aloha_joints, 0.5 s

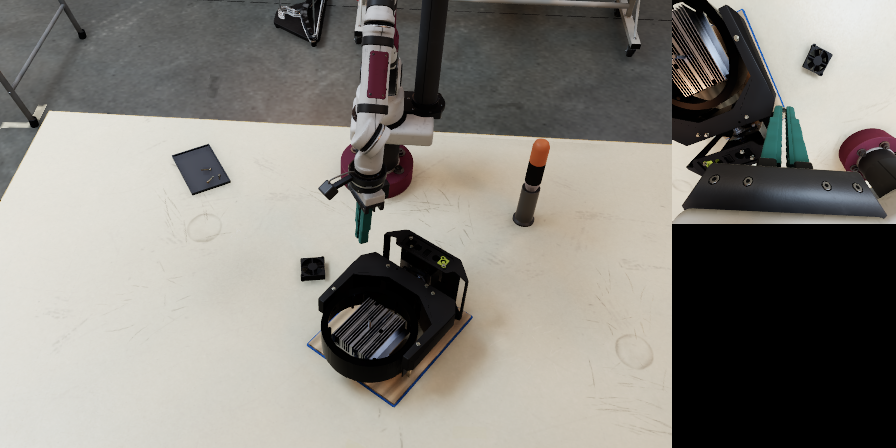R joints 1 15 121 -16 49 -130, 330 -15 149, 3 -4 -100, -88 -48 -1, 5. Camera 1338 30 1267, -68 -6 -73, -9 100 0
[0.018, 0.256, 2.118, -0.281, 0.851, -2.264, 0.06]

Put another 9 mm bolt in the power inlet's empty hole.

[-0.227, 0.325, 1.849, -0.303, 1.101, -2.715, 0.00]
